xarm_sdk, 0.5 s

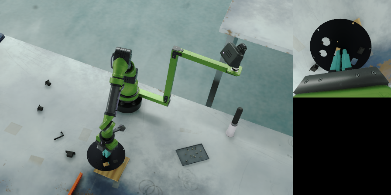R 402 70 839, 1 0 -100, 28 96 0, 7. Camera 1297 494 2383, -64 -19 -75, -37 92 9
arm.set_servo_cartesian([401.5, 70.2, 838.7, 180.0, 0.4, 163.7])
arm.set_gripper_position(64)

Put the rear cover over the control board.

arm.set_servo_cartesian([387.9, 116.9, 817.3, 180.0, 0.0, 179.3])
arm.set_gripper_position(1)
